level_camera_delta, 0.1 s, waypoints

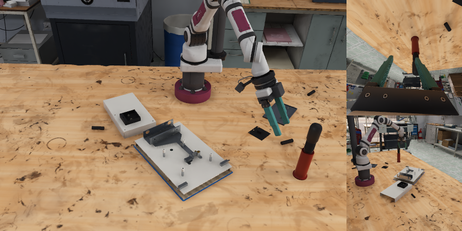R 332 604 764, 42 85 -32, 58 2 81, 62. Camera 815, 0 60 80, 100 0 0

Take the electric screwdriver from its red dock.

R527500508501505502500
